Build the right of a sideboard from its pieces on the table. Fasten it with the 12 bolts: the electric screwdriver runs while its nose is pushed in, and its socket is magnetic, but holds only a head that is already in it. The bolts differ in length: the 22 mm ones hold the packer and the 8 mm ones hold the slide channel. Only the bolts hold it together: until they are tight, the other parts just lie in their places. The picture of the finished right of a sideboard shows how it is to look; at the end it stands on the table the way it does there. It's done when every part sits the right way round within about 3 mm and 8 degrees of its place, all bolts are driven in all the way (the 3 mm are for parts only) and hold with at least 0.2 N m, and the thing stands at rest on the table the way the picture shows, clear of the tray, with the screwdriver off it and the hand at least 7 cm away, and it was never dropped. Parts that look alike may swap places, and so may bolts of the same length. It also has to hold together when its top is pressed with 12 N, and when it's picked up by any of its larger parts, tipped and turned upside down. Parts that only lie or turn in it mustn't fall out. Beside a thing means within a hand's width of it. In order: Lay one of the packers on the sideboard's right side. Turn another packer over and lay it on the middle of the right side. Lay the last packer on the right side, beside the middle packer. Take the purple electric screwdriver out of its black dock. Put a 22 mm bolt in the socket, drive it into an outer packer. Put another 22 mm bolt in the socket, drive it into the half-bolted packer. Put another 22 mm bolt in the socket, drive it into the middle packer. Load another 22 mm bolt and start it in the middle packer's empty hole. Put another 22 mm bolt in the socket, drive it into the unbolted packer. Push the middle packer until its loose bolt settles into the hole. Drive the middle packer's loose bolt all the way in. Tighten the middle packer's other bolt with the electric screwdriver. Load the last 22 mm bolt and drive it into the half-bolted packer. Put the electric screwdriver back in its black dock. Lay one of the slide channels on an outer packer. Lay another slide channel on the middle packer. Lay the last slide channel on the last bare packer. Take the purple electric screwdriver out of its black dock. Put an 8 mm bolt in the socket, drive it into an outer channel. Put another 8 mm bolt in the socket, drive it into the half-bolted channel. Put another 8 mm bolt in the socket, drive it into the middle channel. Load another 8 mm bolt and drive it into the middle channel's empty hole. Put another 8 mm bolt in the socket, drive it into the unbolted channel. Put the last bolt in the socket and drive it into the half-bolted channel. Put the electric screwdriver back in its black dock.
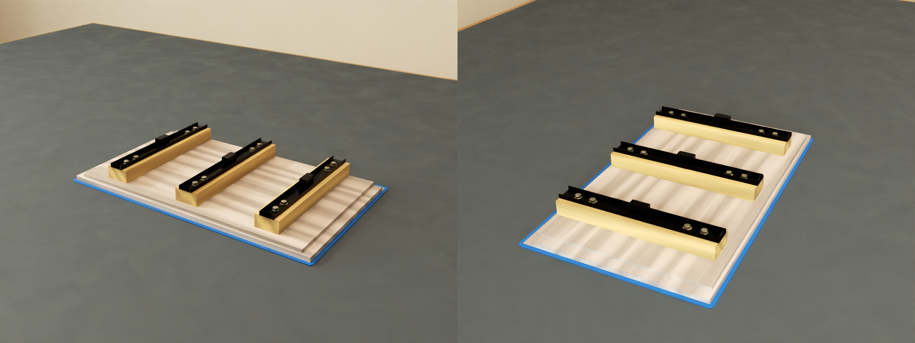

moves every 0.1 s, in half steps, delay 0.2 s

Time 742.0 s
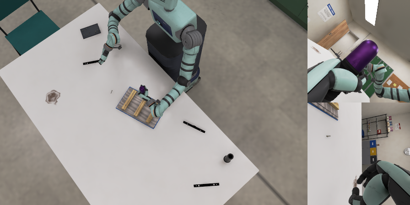C570 R381939490442581505477489403004t515528591i515551592m505537562e404933578 L457931439504484599599516498000t531448587i516472563m504473561e528946452

hold
Lm500489486
hold
hold
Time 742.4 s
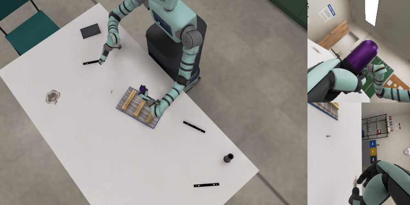C570 R381939491442581505477489403004t515528591i515551592m505537562e404933578 L457930439504484599599516499000t531448587i516472563m504473561e526946454

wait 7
L499504503
Lm501490485
hold
hold
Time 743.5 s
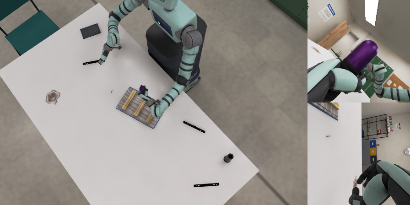C570 R381939490442581505477489403004t515528591i515551592m505537562e404933578 L457931439504484599599516498000t531448587i516472563m505473562e526946454

hold
L501504502
Lm500489485
hold
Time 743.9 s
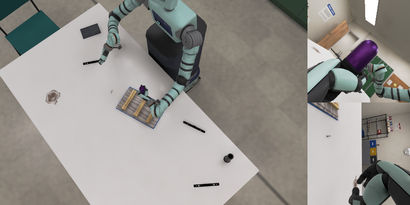C570 R381939490442581505477489403004t515528591i515551592m505537562e404933578 L457931439504485599599516498000t531448587i516472563m505473562e526946454

hold
Lm499489485
hold
hold
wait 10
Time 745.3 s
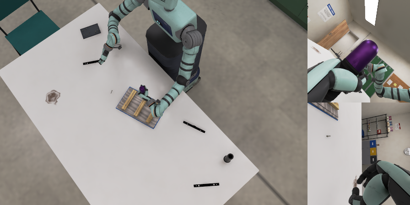C570 R381939491442581505477489403004t515528591i515551592m505537562e404933578 L457931439504485599599516498000t531448587i516472563m504473562e526946454

hold
hold
hold
hold
hold
hold
Lm500489486
hold
hold
hold
hold
hold
hold
Li500490479
hold
hold
hold
hold
hold
hold
hold
hold
Li501490478m500490485
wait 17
Li502490479
hold
hold
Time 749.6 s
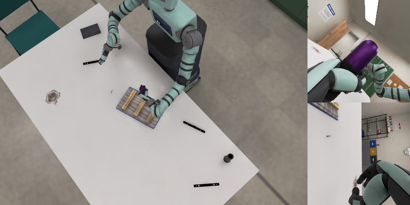C570 R381939491442581505477489403004t515528591i515551592m505537562e404933578 L457931439504485599599516498000t531448587i516472563m505473562e526946454

hold
hold
hold
Li501490479
hold
hold
hold
hold
hold
hold
Li500490479
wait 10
Li501490479
hold
hold
hold
hold
hold
hold
Lm499489486
hold
hold
hold
hold
hold
hold
hold
hold
Lm500490485
hold
hold
hold
hold
hold
hold
Li502490479
hold
hold
Lm500489486
hold
hold
Li501490479
hold
hold
hold
hold
hold
hold
hold
Li500490479
Lm500490485
hold
hold
hold
hold
hold
hold
hold
hold
hold
Li501490479
hold
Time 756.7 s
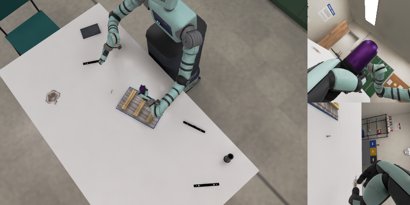C570 R381939491442581505477489403004t515528591i515551592m505537562e404933578 L457931439504485599599516498000t531448587i516472563m505473562e526946454

hold
hold
hold
hold
hold
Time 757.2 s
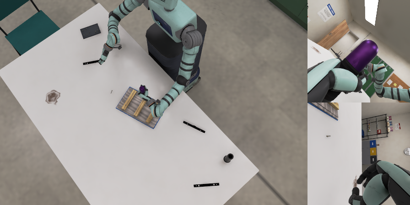C570 R381939491442581505477489403004t515528591i515551592m505537562e404933578 L457931439504485599599516498000t531448587i516472563m505473562e526946454

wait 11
L501506502
hold
hold
hold
hold
L500506500i502490479
hold
hold
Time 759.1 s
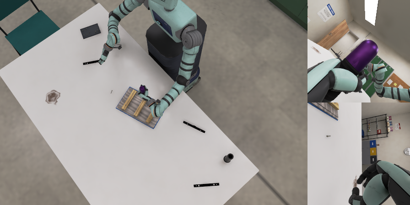C570 R381939491442581505477489403004t515528591i515551592m505537562e404933578 L457931439504485599599516498000t531448587i516472563m505473562e526946454

hold
hold
Li501490479
hold
hold
hold
hold
hold
Li500490479
hold
hold
Lm499489486
hold
hold
hold
hold
hold
hold
Lm500490485
hold
hold
hold
Li501490479
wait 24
Li502490479
hold
hold
hold
hold
hold
Li501490479
hold
hold
L500504500
L500502500m500490485
L501498502
L501498502i500490479
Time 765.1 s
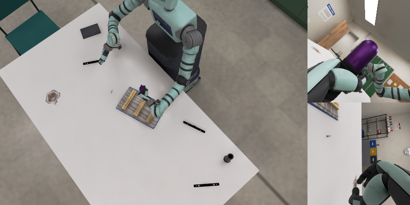C570 R381939491442581505477489403004t515528591i515551592m505537562e404933578 L457931439504485599599516498000t531448587i517472563m505473562e526946454

hold
hold
hold
hold
hold
